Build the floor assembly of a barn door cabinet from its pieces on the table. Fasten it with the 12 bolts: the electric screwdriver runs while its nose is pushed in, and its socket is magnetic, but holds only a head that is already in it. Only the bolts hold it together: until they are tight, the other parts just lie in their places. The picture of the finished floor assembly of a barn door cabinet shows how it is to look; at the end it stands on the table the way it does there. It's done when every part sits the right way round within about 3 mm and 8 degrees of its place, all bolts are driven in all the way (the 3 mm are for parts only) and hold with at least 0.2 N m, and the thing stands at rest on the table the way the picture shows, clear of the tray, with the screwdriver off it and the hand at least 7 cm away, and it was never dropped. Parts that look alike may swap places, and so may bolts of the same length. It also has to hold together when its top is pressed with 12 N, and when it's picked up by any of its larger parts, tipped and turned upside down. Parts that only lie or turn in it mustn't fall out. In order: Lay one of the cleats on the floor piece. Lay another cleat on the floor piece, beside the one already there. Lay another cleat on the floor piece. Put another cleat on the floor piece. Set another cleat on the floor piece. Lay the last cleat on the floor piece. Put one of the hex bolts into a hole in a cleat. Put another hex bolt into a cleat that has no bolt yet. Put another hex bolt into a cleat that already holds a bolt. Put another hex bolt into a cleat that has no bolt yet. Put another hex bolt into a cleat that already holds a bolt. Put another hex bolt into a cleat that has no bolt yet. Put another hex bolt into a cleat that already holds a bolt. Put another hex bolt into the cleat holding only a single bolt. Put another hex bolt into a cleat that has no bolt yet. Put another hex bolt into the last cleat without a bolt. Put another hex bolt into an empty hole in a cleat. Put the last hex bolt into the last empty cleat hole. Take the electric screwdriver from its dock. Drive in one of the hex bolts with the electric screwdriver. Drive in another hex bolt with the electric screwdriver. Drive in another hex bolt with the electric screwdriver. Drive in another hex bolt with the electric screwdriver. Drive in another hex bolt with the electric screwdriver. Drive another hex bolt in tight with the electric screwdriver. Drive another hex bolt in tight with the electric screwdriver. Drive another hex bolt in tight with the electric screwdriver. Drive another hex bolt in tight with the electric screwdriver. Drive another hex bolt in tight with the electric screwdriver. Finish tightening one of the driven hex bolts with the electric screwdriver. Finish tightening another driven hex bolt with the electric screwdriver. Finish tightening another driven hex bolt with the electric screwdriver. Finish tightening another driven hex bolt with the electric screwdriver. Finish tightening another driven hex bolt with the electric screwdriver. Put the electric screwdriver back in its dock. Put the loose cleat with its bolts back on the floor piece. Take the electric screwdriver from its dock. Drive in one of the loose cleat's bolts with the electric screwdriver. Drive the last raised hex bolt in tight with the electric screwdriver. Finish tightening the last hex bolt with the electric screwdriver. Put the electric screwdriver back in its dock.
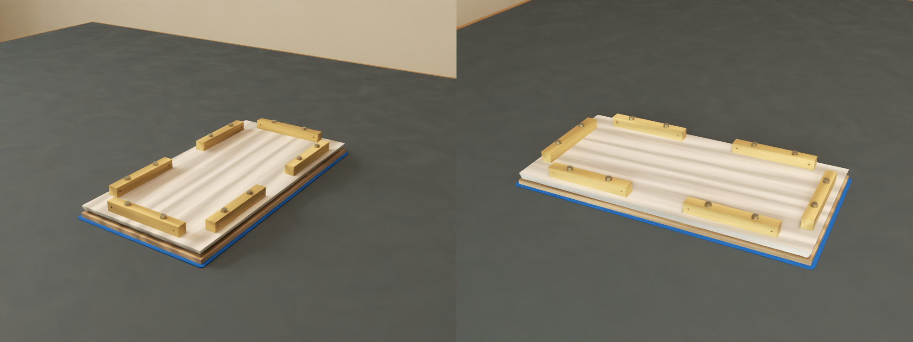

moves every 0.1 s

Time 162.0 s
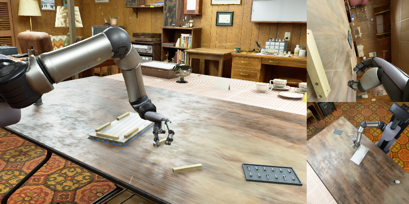C516 R508595476503579439578460451026t512520605i520559605m505559606r492534555e471513466

hold
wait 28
R499500502502500500500t500495500i500505500m500505500
R499500507506502500500t500488500i500512500m500512500
R498501514512503499500
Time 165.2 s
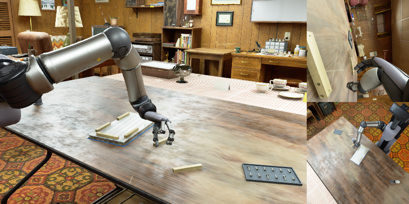C516 R508595477503580440577461451036t512516605i520564605m505564606r492534555e471513466

R497501523517505499500
R497501528521505499500
R497501532524505500500
R497501532525505500500
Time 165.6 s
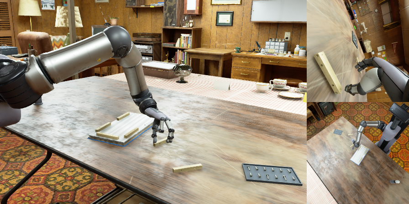C516 R507597487500592460574473438050t512508605i520570605m505571606r492534555e472512464

R496502531526504500500
R496502531526503500500
R496503530526503500500
R498504528523502500500
